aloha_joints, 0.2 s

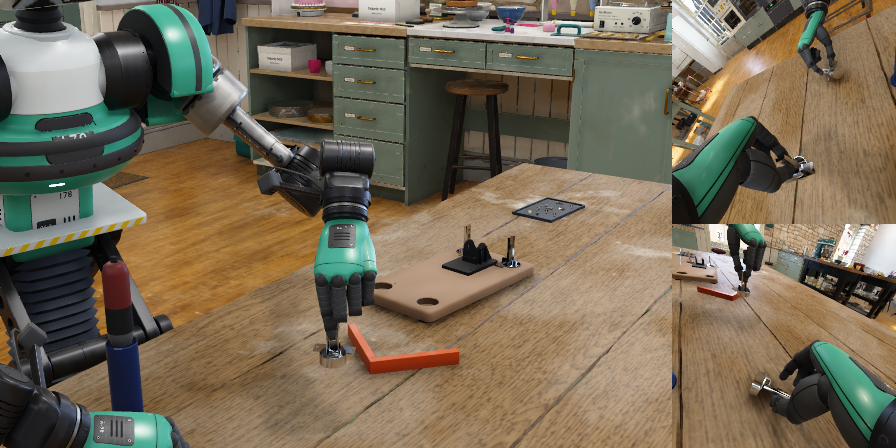R joints 75 37 -86 54 138 -57 -58, 581 -145 29, -26 37 -89, 57 81 17, 13, tips 15 27 124, 15 67 126, 6 44 74, -10 40 66, -22 39 59. L joints 42 33 -29 101 54 -77 -11, 548 134 110, 1 1 -100, -71 70 0, 0, tips 15 -38 124, 17 -51 125, 7 -44 66, -10 -42 58, -22 -41 53. Torso joints 231. Base. Camera 1361 -553 594, -72 62 -31, 65 76 -1
[0.739, 0.581, -0.512, 1.762, 0.935, -1.343, -0.185, 0.00, 0.015, -0.038, 0.124, 0.017, -0.051, 0.125, 0.007, -0.044, 0.066, -0.010, -0.042, 0.058, -0.022, -0.041, 0.053, 1.303, 0.648, -1.501, 0.939, 2.405, -0.998, -1.006, 0.14, 0.015, 0.027, 0.124, 0.015, 0.067, 0.126, 0.006, 0.044, 0.074, -0.010, 0.040, 0.066, -0.022, 0.039, 0.059, 0.231, 0.000, 0.000, 0.000]

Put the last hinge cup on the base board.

[0.740, 0.581, -0.512, 1.761, 0.935, -1.344, -0.186, 0.00, 0.016, -0.044, 0.122, 0.018, -0.047, 0.123, 0.007, -0.044, 0.066, -0.010, -0.042, 0.058, -0.021, -0.041, 0.053, 1.296, 0.643, -1.498, 0.931, 2.405, -0.997, -1.012, 0.14, 0.015, 0.027, 0.124, 0.015, 0.067, 0.126, 0.006, 0.044, 0.074, -0.010, 0.041, 0.066, -0.021, 0.039, 0.059, 0.231, 0.000, 0.000, 0.000]
